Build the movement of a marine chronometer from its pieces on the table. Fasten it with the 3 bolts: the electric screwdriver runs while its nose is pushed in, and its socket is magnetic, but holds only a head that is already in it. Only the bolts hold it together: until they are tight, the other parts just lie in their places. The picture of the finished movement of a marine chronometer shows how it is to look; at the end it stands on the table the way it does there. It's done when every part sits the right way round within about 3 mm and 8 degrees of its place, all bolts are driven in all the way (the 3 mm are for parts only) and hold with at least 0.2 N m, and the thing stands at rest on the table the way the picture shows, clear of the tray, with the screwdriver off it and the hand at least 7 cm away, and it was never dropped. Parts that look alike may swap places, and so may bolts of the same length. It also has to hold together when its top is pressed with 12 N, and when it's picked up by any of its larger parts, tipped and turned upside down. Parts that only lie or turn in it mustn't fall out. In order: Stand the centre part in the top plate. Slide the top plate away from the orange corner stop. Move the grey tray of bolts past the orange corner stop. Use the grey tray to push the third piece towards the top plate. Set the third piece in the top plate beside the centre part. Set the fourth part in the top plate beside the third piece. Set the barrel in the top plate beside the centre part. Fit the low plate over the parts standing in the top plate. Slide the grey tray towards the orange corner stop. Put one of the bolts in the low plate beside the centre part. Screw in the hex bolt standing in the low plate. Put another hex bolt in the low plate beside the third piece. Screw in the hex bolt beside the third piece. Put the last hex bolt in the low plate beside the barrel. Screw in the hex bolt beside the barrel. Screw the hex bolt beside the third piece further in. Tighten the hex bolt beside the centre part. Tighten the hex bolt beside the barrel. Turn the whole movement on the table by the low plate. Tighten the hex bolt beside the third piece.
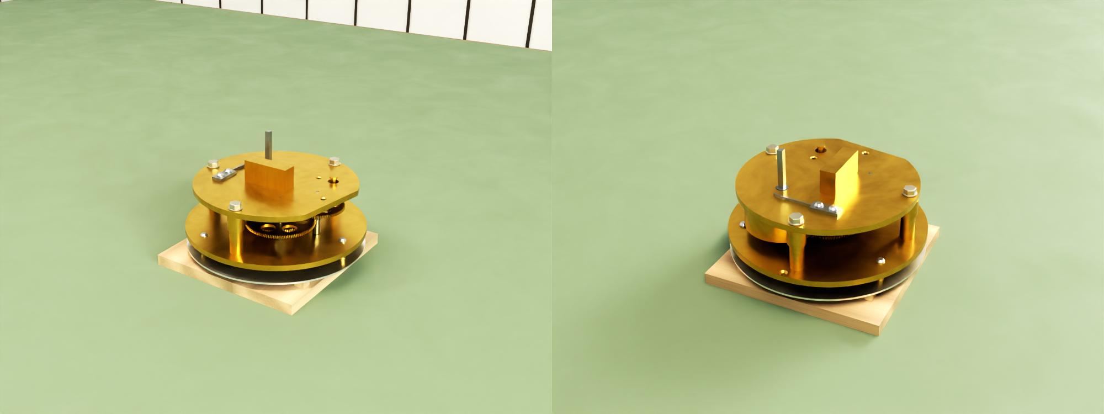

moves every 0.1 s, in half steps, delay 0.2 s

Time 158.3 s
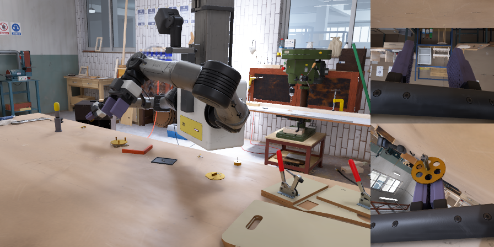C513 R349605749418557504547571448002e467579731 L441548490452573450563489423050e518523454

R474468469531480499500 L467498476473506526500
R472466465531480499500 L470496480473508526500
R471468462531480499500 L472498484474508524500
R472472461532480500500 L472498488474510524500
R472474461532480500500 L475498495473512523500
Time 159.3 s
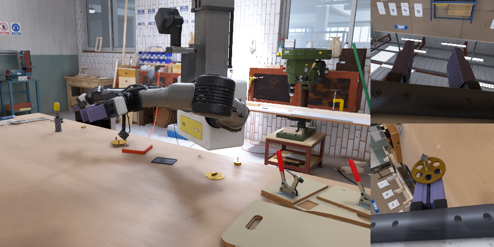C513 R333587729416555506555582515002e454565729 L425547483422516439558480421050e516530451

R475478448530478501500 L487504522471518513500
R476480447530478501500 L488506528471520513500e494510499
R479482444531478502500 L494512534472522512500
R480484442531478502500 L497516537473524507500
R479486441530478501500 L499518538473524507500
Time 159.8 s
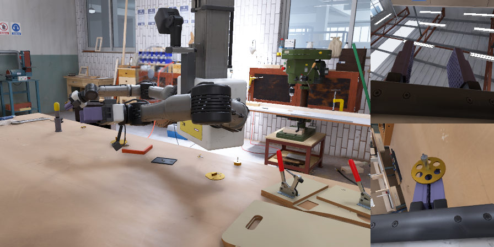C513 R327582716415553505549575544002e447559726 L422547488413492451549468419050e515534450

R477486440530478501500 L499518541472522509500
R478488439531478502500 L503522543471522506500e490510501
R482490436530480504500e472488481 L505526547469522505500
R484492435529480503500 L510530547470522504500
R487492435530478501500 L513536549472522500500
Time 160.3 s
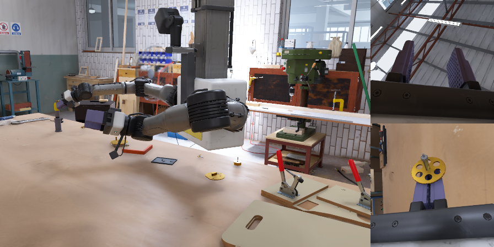C513 R321578698414550502535556575002e440554721 L422552500406474477534448421050e513538450

R487490435530476504500 L513538549472524500500e499528495
R488494433530478504500e474492478 L511542548472524500500
R490498429529478503500 L510550538471524502500e505544491
R491500428529476503500e472492477 L509556528470522504500e511550488
R491500428528476504500 L505564512469520501500e523554488
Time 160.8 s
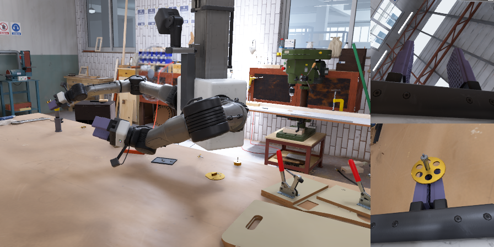C513 R318576682412548499519536591002e433551716 L424560512405470501521431431050e512544449

R494506427530476504500e474496473 L503580499469522498500
R498500425529476505500 L498584483469522498500e532548489
R498500420528476507500 L494590471470520496500
R499510423528476504500 L491598464471520497500
R501506422527476506500 L492590465473522498500
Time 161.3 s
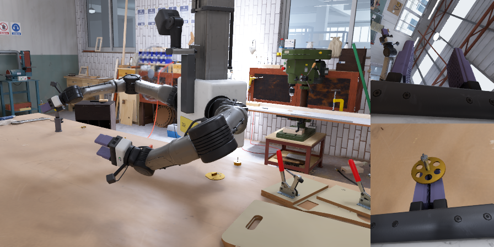C513 R316576660411546492495508600002e426548709 L426580517408474531508413452050e517557447

R503508423528476507500e473484466 L494578471478518501500
R504508421528476507500 L494558478485514503500e501528503
R507508421527476506500e474498469 L497532489492508502500
R511512421526476508500
R518516418525474508500
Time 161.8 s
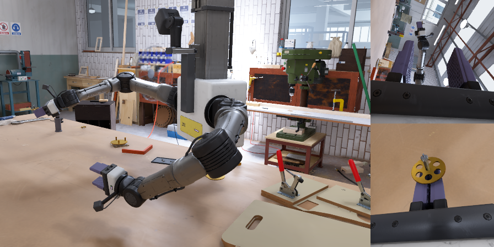C513 R317579639411544484473481594002e419544700 L424602509415483550501404471050e519565446

R520514414526474508500 L500498500
R520516414526474508500
R519518416524474510500
R522518418523472511500e479492460
R527518418523472511500
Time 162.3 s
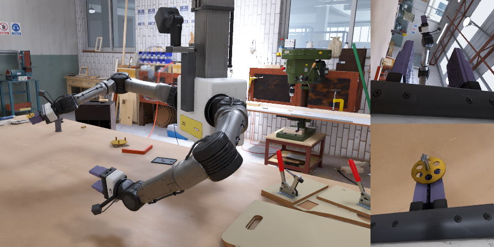C513 R321583619413543475457460581002e412545691 L424603509416484551501404472050e519566446

R529518418523474511500
R531520414523474511500
R535520416522472513500e482496455
R539520416522472513500
R544520419521472512500
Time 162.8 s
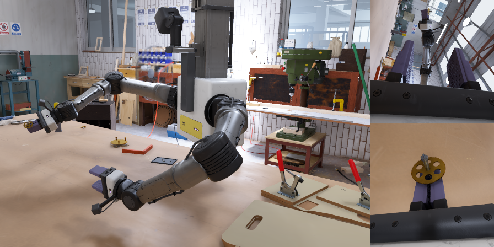C513 R329589595417541462444437554002e407544680 L424603509416484551501404472050e519566446

R548522417521472512500
R550524418520472514500e485500450
R554522416519470516500
R557522418517470514500
R562520421516470516500e490502450
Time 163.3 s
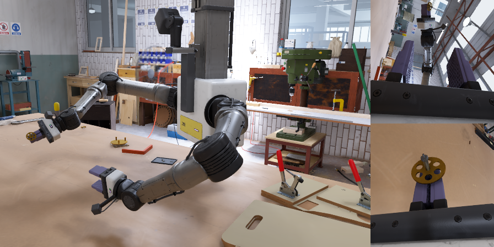C513 R340595575423540450442423529002e403544668 L424603509416484551501404472050e520567446

R566520423515470518500
R570520423513470517500
R572522424513470517500e492504447
R574522428513470517500
R577522431512470519500
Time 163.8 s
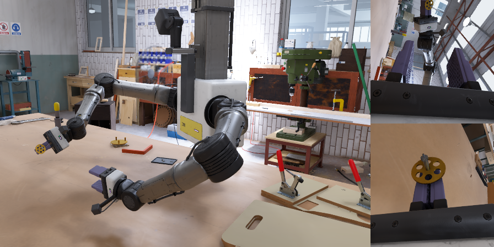C513 R358602553434537435452412498002e400545655 L424603509416484551501404472050e520567446

R579522435511470518500
R581518436508470518500e500506449
R582514439508470518500
R586514439507470520500
R588514440505470519500
